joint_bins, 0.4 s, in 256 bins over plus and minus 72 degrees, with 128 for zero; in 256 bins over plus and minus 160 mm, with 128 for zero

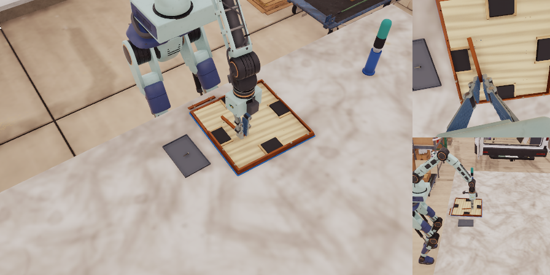R joints 11 45 3 97 -1 38 -12, 554 -65 60, 2 3 -100, -8 100 3, 9. Torso joints 344. Base. Camera 1214 -636 1099, -53 34 -78, 56 83 -1

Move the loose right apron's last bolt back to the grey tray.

121 132 123 127 129 127 142 1 128 128 128 128
